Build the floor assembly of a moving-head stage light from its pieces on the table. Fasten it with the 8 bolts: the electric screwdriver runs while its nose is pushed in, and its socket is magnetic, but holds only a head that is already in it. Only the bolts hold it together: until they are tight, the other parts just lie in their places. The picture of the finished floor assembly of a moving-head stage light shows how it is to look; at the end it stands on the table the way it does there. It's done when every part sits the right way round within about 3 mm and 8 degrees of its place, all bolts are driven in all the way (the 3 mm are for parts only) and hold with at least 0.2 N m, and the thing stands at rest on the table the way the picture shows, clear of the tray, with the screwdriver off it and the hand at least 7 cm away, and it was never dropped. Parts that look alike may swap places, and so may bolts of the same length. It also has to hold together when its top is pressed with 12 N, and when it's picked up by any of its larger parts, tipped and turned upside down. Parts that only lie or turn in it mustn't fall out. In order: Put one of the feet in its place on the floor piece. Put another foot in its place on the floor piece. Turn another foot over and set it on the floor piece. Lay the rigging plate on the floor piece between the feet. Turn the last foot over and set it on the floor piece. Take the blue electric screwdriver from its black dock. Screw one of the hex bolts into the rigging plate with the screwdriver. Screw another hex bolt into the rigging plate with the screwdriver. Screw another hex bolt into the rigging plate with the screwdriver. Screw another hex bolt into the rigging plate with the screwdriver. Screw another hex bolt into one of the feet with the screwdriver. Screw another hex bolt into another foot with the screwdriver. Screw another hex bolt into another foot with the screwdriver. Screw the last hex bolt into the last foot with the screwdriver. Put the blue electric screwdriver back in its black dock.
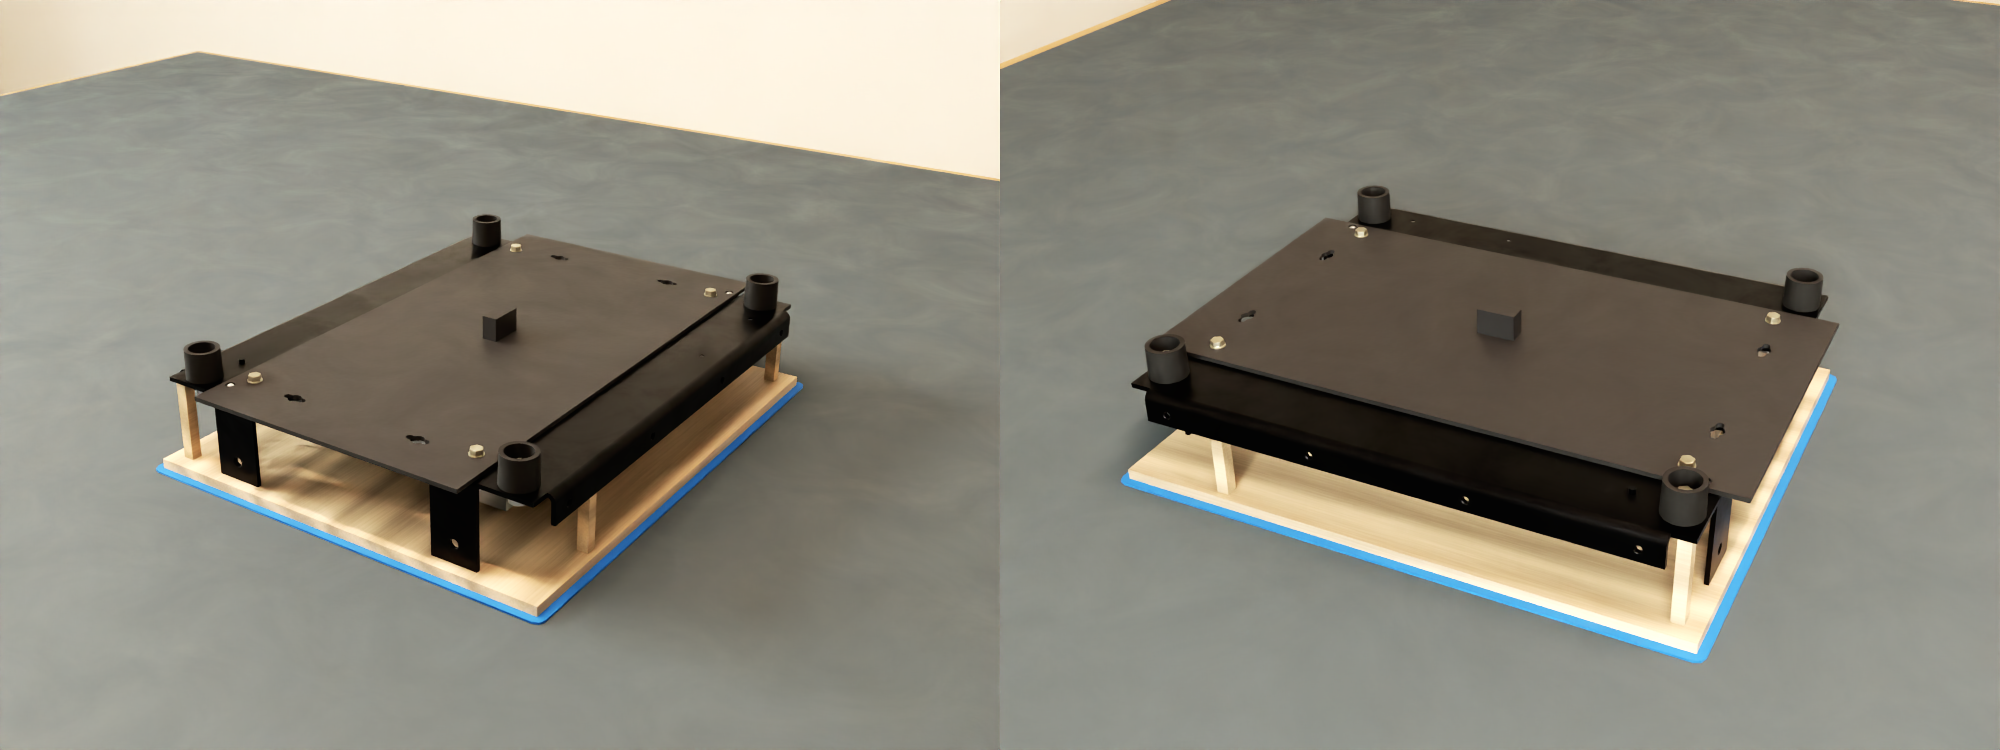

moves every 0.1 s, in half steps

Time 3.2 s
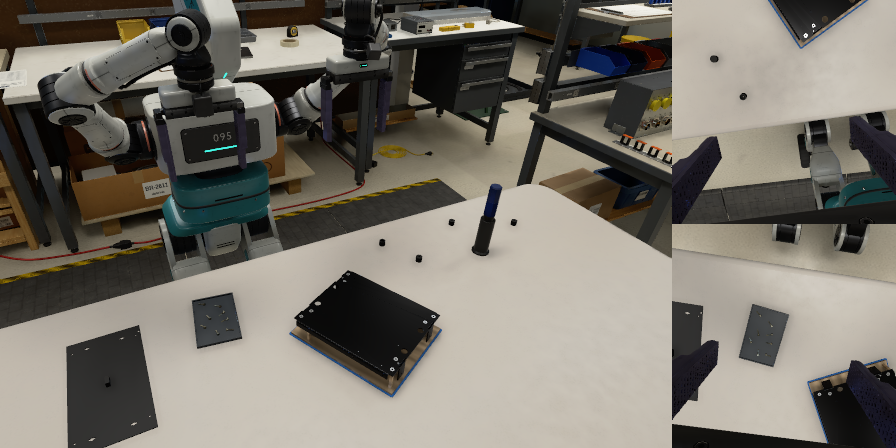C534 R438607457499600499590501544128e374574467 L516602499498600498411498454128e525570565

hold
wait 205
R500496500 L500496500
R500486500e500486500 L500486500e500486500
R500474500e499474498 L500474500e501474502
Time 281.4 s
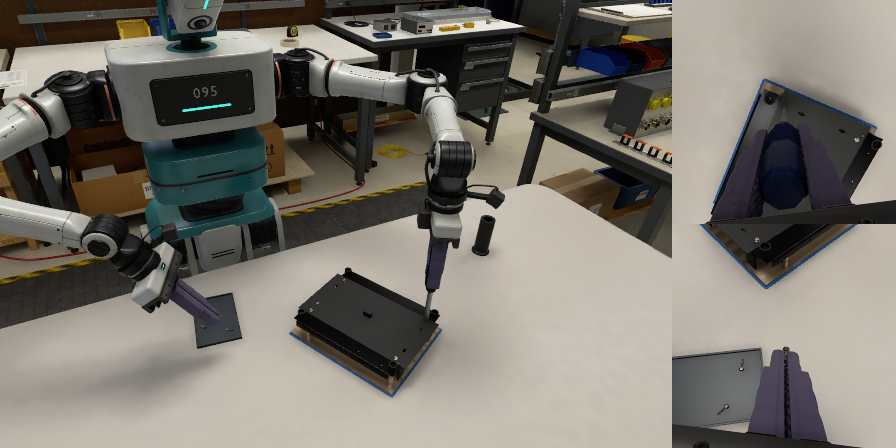C534 R445668417560579508509504400002e334591411 L554649430501600496493496400029e552579504

R520482497504480469500
R522480496504480471500
R521480494504480469500 L501514502
R521478494503484467500
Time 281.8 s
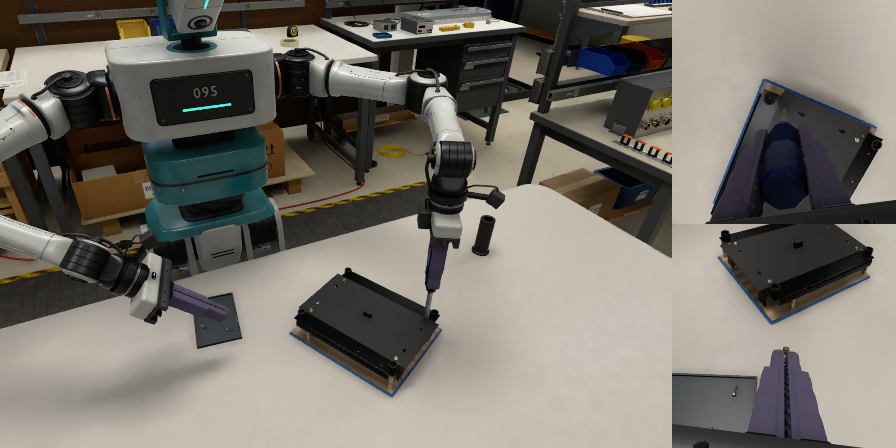C534 R449663416575563521524503403002e330593413 L554649430501600496493496400029e553579504

R519478493505490466500
R519476493508496465500
R519476493510498464500
R517476494510500464500 L499514503
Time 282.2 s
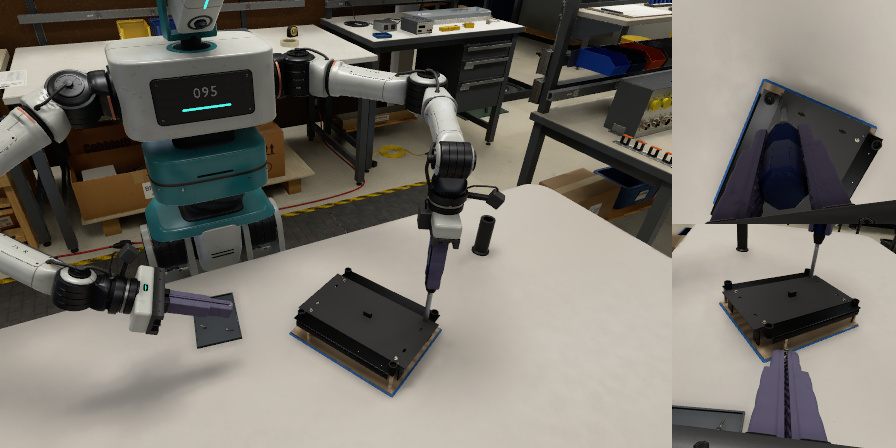C534 R453658414588539527528503404002e328605419 L554649430501600496493496400029e552579504

R516474492508500465500
R514478491506500470500
R510484492506500476500 L499514504
R507490495505500483500
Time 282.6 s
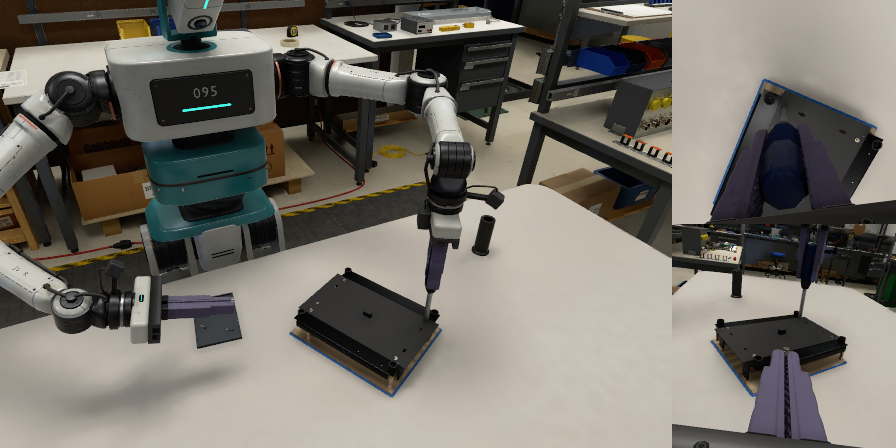C534 R456653413594519528529502404002e329615424 L554650430501600496493496400029e553579504

R506494498503500490500 L499514503
R504496499
R504500499501500497500
hold
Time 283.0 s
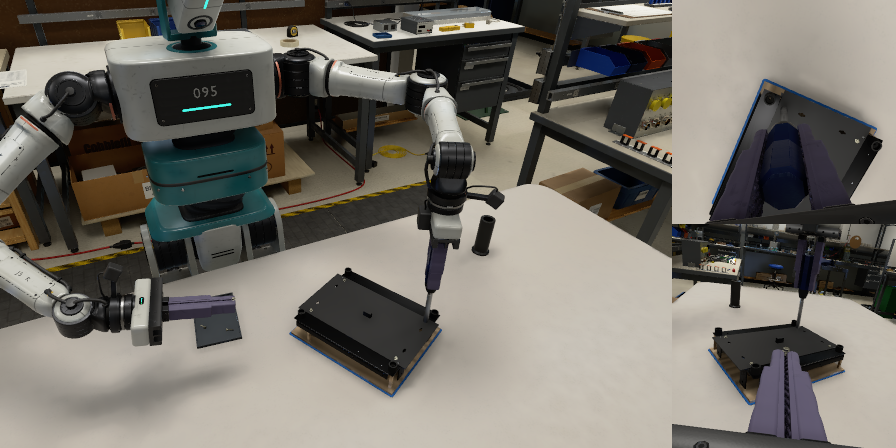C534 R456652412595515529529502404002e330617425 L554650430501600496494496400029e552579504

hold
hold
R500500500
hold
L499510504
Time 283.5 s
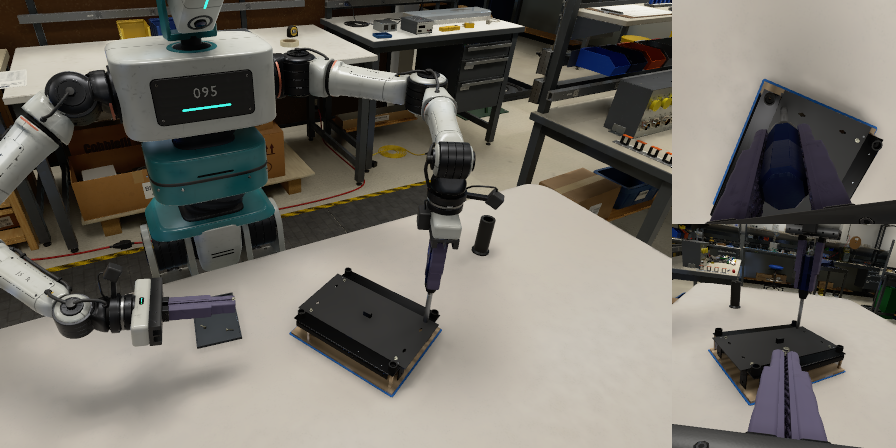C534 R456652412595515529529502404002e330617425 L554650430501600496493496400029e552579504

L499492504
L496472501
L478450497
L454428491
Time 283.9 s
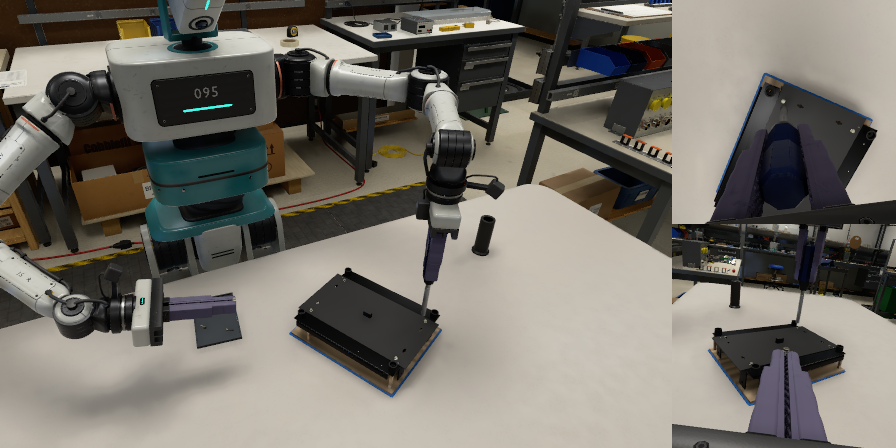C534 R456652412595515529529502404002e330618425 L551642429500600497493497400029e552577504

L435436485
L422448484
L414456485
R500500500 L409460484
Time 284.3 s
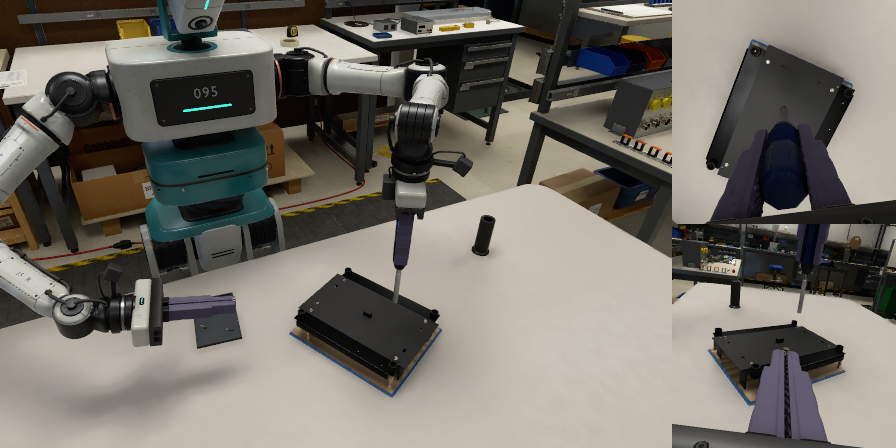C534 R456652412595515529529502404002e330617425 L533631426501600497493497400029e550572498

L405470486
L403482486
L403490484e473486456
L400490483
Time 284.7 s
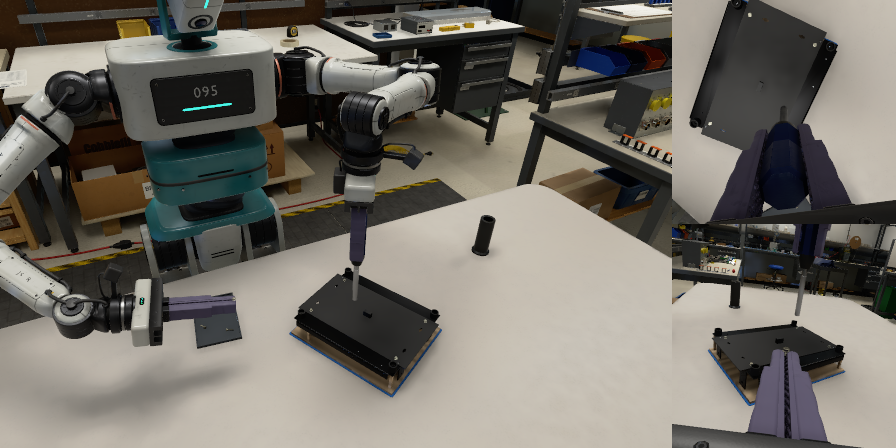C534 R456652412595515529529502404002e330617425 L512627423501600497493497400029e545569489

L401486481
L403480480
L407474479
L408470480
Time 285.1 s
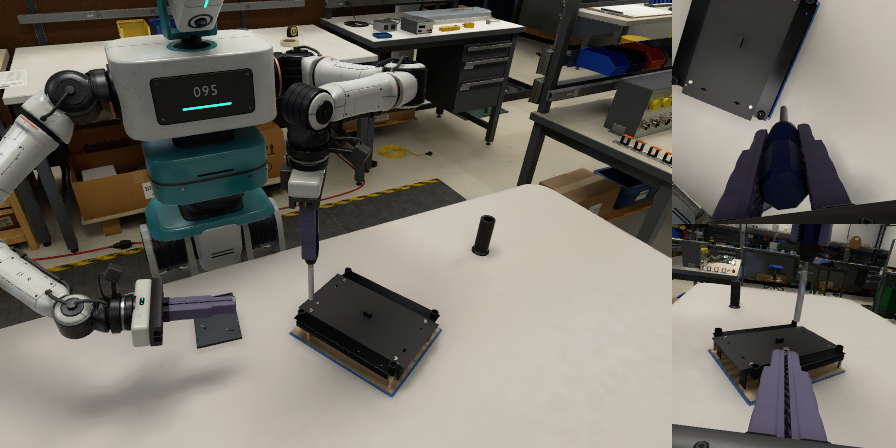C534 R456652412595515529529502404002e330617425 L490623418501600497493497400029e536566478

L408470482
L407470485
L405468484
L407468483
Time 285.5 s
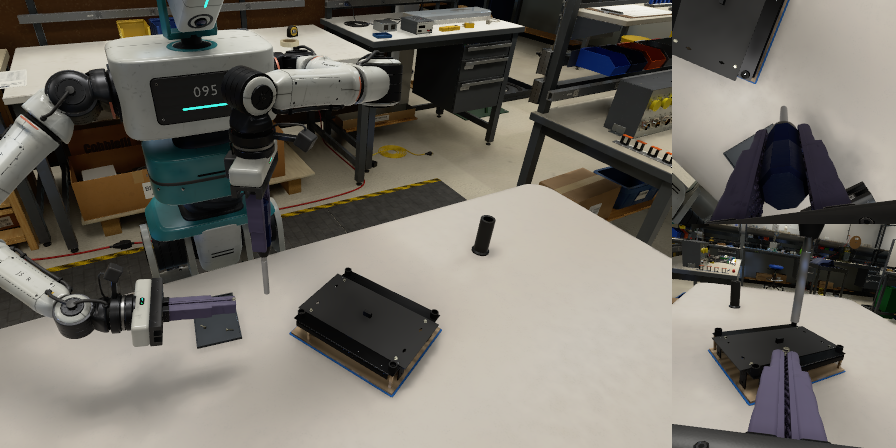C534 R456652412595515529529502404002e330617425 L470616414500600497493497400029e522562467

L423476488
L442484492
L468498495
L489510498
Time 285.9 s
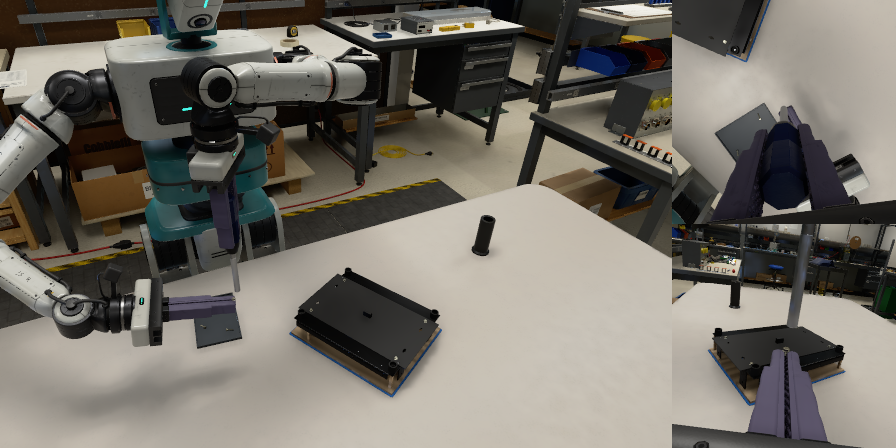C534 R456652412595515529529502404002e330617425 L459614413501600497493497400029e512560462

L497514499
L501508497
hold
L500500500
L500500500
hold
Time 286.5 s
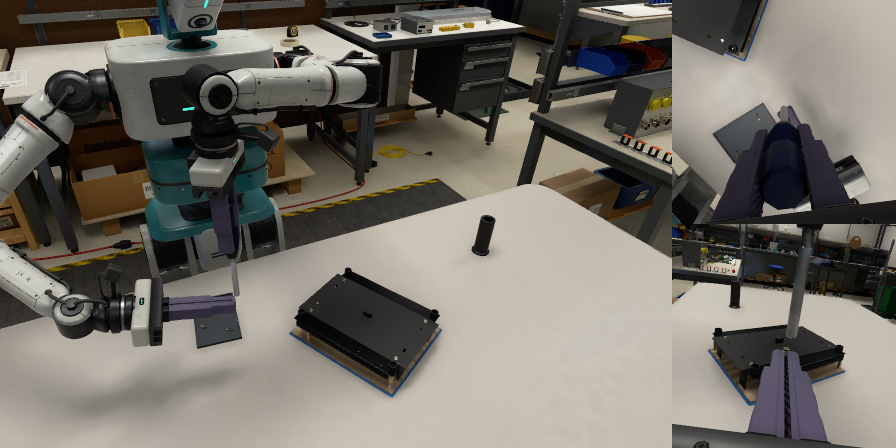C534 R456652412595515529529502404002e330617425 L459616412500600497493497400029e512561462

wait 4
L500500500
L496502501
L494504502
L492506501
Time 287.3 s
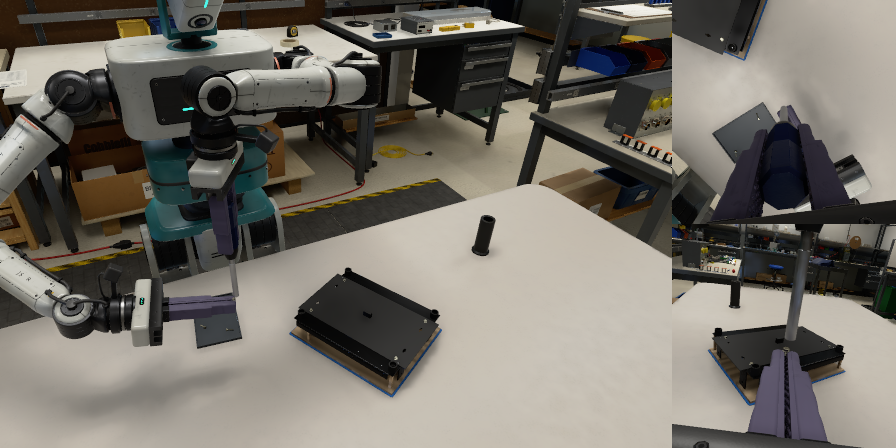C534 R456652412595515529529502404002e330617425 L458617413500600497493497400029e512561462

L492506501
L494504502
L496502501
L498502501
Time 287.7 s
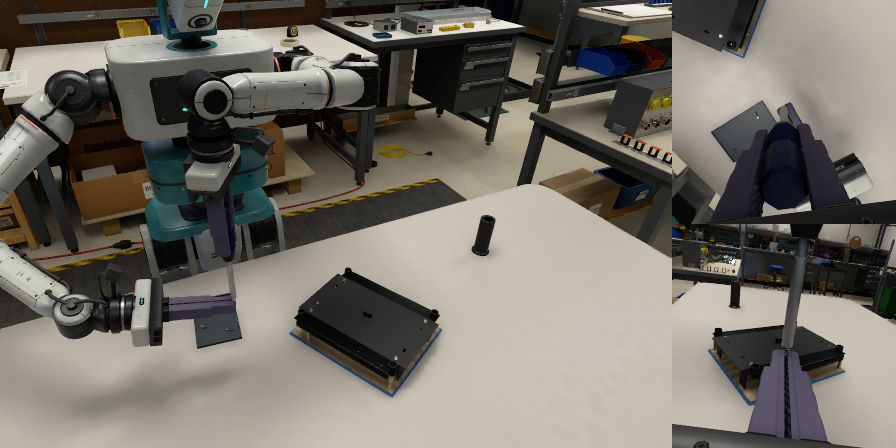C534 R456652412595515529529502404002e330617425 L457618413500600497493497400029e511562461

L500502500
L500504500
L500504500500494500500
L501506502500480500500
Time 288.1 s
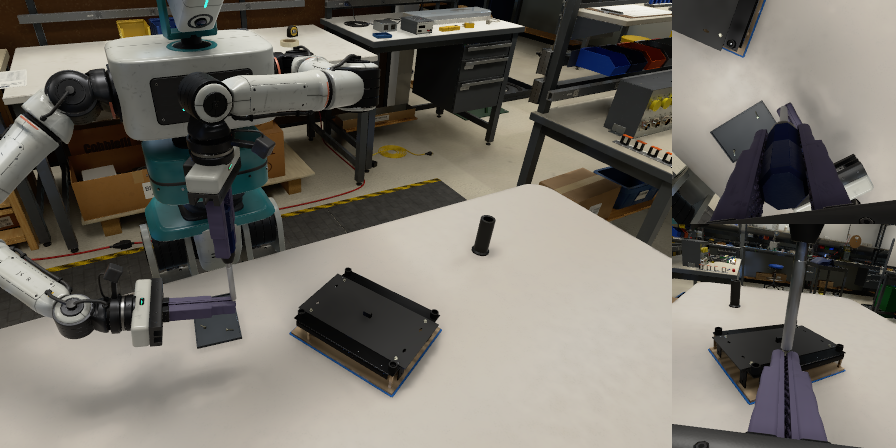C534 R456653412595515529529502404002e330617425 L457619413500600497495497400029e511562461

L501506502500460500500
L502504499500430500500
L502502499500404500500e499486503
L502504499500394500500
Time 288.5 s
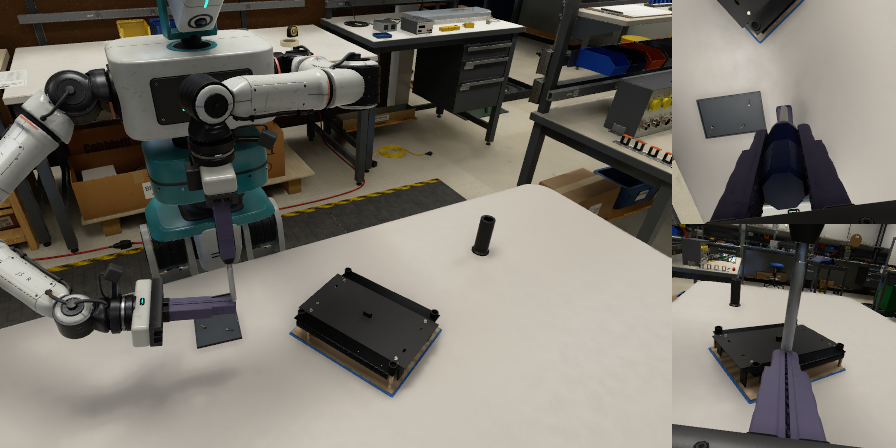C534 R456653412595515529529502404000e330617425 L456619413501600497543497410029e512561462

L500502500500392500500
L500500500500392500500
L500502500500392500500
L500502500500392500500
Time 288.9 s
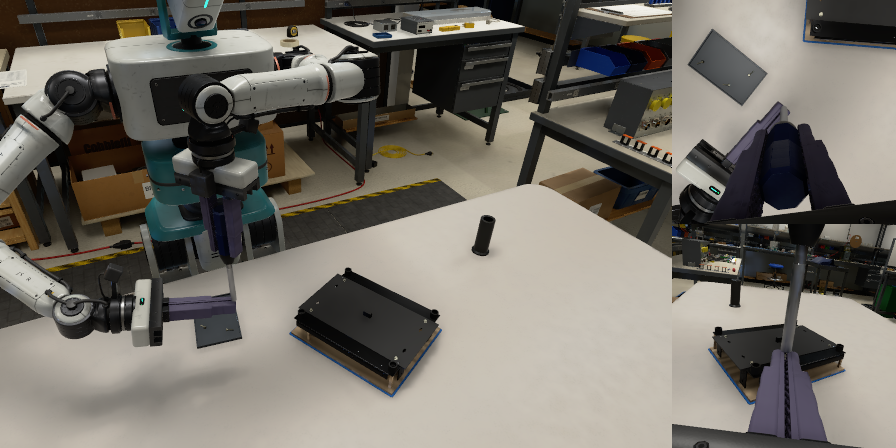C534 R456653412595515529529502404001e330617425 L455620412503600499595497470029e511558462

L502500499500396500500
L502502499500406500500
L500502500500434500500
L500502500499500498500
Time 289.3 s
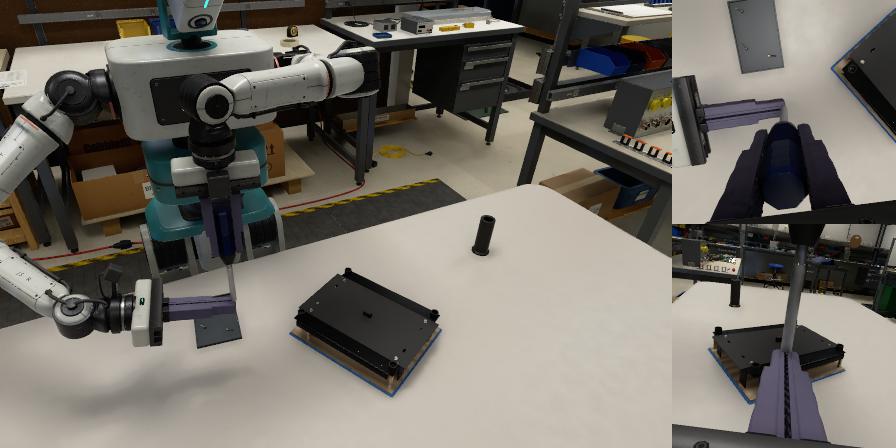C534 R456653412595515529529502404002e330617425 L455620411502600501593498536029e511556463

L500502500499560498500
L500502500500594500500
L500502500500606500500
L500502500500610500500
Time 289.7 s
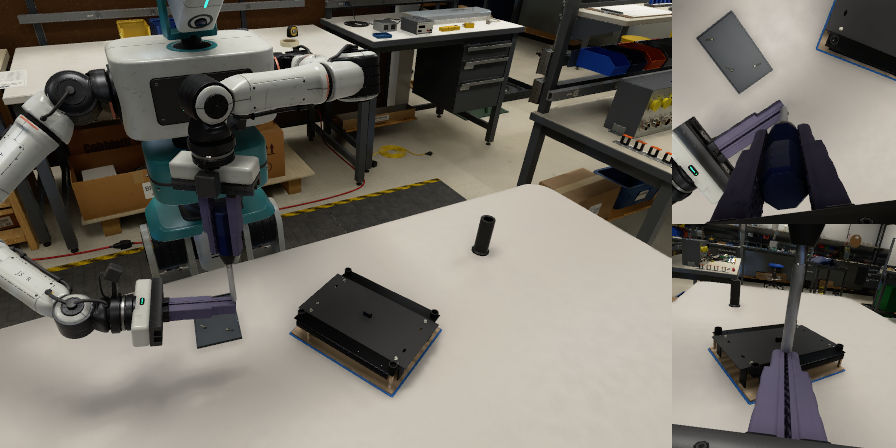C534 R456653412595515529529502404002e330617425 L455620412503600499597497478029e511558462

L500502500500610500500
L500502500500610500500
L498502501500610500500
L499502503500610500500
